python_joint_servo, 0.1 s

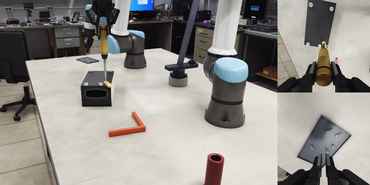R joints -73 -13 147 141 84 -35, 303 -675 80, 13 -8 -99, 62 79 2, 7. L joints 26 -2 95 94 90 -78, 430 90 324, 0 0 -100, -97 24 0, 30. Camera 755 1112 471, -40 -84 -36, -91 42 1
right.servo_j([-1.280, -0.220, 2.560, 2.463, 1.463, -0.609])
right.gripper.move(0.007)
left.servo_j([0.455, -0.034, 1.666, 1.633, 1.571, -1.358])
left.gripper.move(0.030)

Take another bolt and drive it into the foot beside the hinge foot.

right.servo_j([-1.355, -0.129, 2.592, 2.636, 1.422, -0.688])
right.gripper.move(0.009)
left.servo_j([0.455, -0.033, 1.663, 1.630, 1.572, -1.357])
left.gripper.move(0.000)
